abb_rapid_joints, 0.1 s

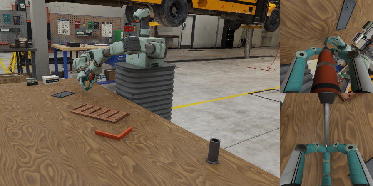R joints 63 53 -78 111 -97 61 -121, 437 -119 42, 0 67 -74, 87 -36 -33, 0, tips 0 -8 132, 7 4 133, -7 4 132. L joints 101 30 -110 116 -92 38 43, 437 -38 144, 2 -64 -77, 88 -35 32, 25, tips 0 21 145, 17 -10 145, -18 -11 145. Torso joints 288. Base. Camera 1074 1505 502, -54 -80 -27, -83 55 4
T_ROB_R: MoveAbsJ [62.9,53.4,-78.2,111.1,-97.5,61.5,-120.7], vmax, fine, tool0;
T_ROB_R: g_MoveTo 0.0;
T_ROB_R: Set_thumb [0.0,-8.0,132.5];
T_ROB_R: Set_index [6.8,4.5,132.6];
T_ROB_R: Set_middle [-6.6,3.9,132.1];
T_ROB_L: MoveAbsJ [101.2,30.0,-110.1,115.5,-92.3,38.3,43.0], vmax, fine, tool0;
T_ROB_L: g_MoveTo 24.9;
T_ROB_L: Set_thumb [0.0,20.6,145.0];
T_ROB_L: Set_index [17.5,-10.2,144.7];
T_ROB_L: Set_middle [-17.7,-10.5,144.7];
Set_torso [288.2];
Set_base [0.0,0.0,0.0];

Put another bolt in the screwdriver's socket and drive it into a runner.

T_ROB_R: g_MoveTo 6.5;
T_ROB_R: Set_thumb [0.0,-12.0,132.5];
T_ROB_R: Set_index [10.8,6.5,132.6];
T_ROB_R: Set_middle [-10.6,5.9,132.1];
T_ROB_L: MoveAbsJ [101.3,30.0,-109.9,115.5,-92.1,38.4,42.9], vmax, fine, tool0;
T_ROB_L: g_MoveTo 9.9;
T_ROB_L: Set_thumb [1.0,-4.5,130.0];
T_ROB_L: Set_index [-18.6,9.8,114.7];
T_ROB_L: Set_middle [19.3,6.5,114.7];
